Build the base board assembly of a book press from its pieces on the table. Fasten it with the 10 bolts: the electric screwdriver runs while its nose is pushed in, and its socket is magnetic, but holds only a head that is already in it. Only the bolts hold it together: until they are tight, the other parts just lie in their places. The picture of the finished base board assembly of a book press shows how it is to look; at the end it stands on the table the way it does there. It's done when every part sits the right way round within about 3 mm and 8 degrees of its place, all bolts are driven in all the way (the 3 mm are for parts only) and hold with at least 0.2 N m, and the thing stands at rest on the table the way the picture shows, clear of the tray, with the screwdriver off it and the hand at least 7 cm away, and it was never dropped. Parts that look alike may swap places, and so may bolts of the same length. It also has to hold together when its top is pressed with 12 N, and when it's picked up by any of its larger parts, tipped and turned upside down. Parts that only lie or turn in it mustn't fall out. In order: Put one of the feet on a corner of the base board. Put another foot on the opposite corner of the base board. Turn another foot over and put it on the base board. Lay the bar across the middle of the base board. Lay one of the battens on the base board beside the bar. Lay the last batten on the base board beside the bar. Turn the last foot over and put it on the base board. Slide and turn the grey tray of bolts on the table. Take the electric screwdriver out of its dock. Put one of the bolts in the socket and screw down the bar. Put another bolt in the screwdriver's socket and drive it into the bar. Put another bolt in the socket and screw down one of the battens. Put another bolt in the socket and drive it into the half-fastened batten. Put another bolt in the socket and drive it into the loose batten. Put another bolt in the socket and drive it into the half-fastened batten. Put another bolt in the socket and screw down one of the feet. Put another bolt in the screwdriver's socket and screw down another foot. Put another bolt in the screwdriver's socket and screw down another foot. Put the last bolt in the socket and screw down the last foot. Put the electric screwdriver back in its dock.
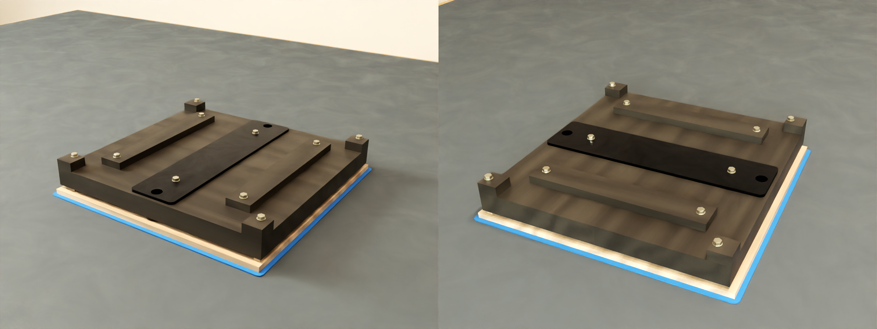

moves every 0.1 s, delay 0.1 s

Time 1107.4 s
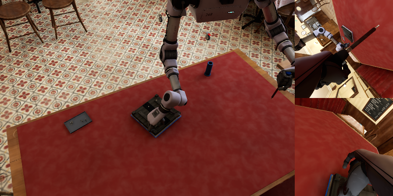C550 R511785428504600501412504453016t515524609i523568610m505544574r489540566l473538559e530726522 L676723449467508406593485467000t535436603i521461566m505462567r489467563l474469559e698710562

R521466500499474501500 L500492500i499494492m502492489r501492492l500490489
R521467500500474500500 L500492500i499494492m502492489r501492492l500490489
R521467499500474500500 L500492500i499494493m502492489r501492492l500490489
R520468499499474500500 L500492500i499494493m502492489r501492492l500490489
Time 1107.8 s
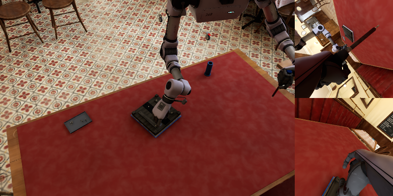C550 R520767428502600501437502422015t515525609i523568610m505544574r489540566l473538559e531727528 L676720449467508406593485466000t535436603i521461566m505462567r489467562l474469559e699709562

R521468500499474500500 L500493500i499494493m502492489r501492493l500490489
R521466501500474500500 L500493500i499494493m502492489r501491493l500490489
R521466500500474500500 L500494500i499494492m502492489r501491493l500490489
R521467499500474500500 L500495500i499494492m502492489r501492492l500490489
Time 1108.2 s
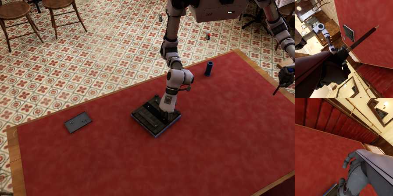C550 R529753428501600501472501404015t515525609i523568610m505544574r489540566l473538559e531727529 L675717449467508406593485467000t535436603i521461566m505462567r489467563l474469559e701707563

R519469500500476500500 L500496500i499494492m502492489r501492492l500490489
R517472500500478500500 L500496500i499494493m502492489r501492492l500490489
R513478499500483500500 L500497500i499494493m502492489r501492492l500490489
R509485499500489500500 L500498500i499494493m502492489r501492492l500490489
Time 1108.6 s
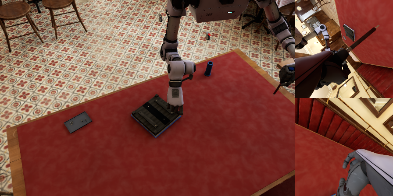C550 R538739428499600500508500400015t515525609i523568610m505544574r489540566l473538559e531726525 L675715449467508406593486466000t535436603i521461566m505462567r489467562l474469559e702707563

R506492499500494499500 Li499494492m502492489r501492492l500490489
L501499500i499494492m502492489r501492492l500490489
R500500500 Li499494493m502492489r501492493l500490489
R500500500500500500500 Li499494493m502492489r501491493l500490489
